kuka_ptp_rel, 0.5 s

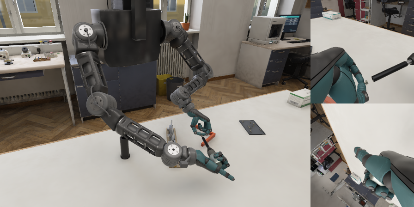R joints 39 8 -49 49 139 -28 62, 688 56 181, 41 76 50, 37 36 -86, 0, tips 66 95 80, 21 35 70, 5 31 63, -11 34 68. L joints 25 36 -66 115 -12 -87 131, 483 116 111, 44 -30 -85, -60 -80 -3, 0, tips 18 -40 106, 19 -54 108, 6 -44 68, -10 -41 61. Torso joints 416. Base. Camera 997 -493 685, -74 49 -46, 55 84 1

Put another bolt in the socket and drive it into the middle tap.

L: PTP_REL {A1 0.57, A2 -0.97, A3 0.24, A4 -0.79, A5 0.30, A6 -0.18, A7 -0.56}
